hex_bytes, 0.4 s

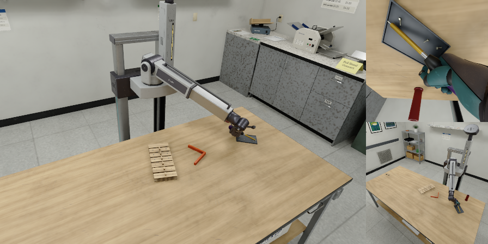R 463 1003 1493, 18 18 97, -19 97 -15, 0, tips 36 66 101, 19 31 73, 5 29 74, -8 26 68, -20 28 67. Base. Camera 1815, 4 55 84, 100 -6 0

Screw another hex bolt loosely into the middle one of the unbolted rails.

7CA78F7F3800800800FFF800800800800800800800800800800800800800800800800800800
